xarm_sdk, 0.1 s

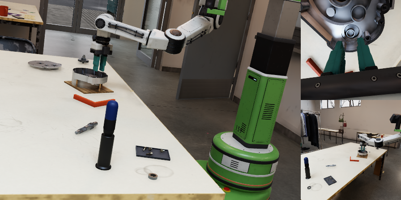R 887 61 114, 1 1 -100, -91 -41 -1, 26. Base. Camera 1312 1993 553, -33 -90 -27, -94 30 17
arm.set_servo_cartesian([886.6, 60.5, 113.9, -179.5, 0.2, -65.8])
arm.set_gripper_position(239)
base.move(0.0, 0.0, 0.0)

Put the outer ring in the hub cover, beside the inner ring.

arm.set_servo_cartesian([887.0, 60.5, 117.5, -179.5, 0.2, -65.8])
